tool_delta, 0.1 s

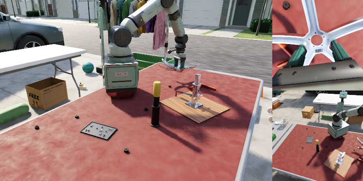R 335 438 1462, 0 100 -2, -37 2 93, 70. Camera 548, 0 40 92, 100 -1 0

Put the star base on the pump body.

R497453484501501494490
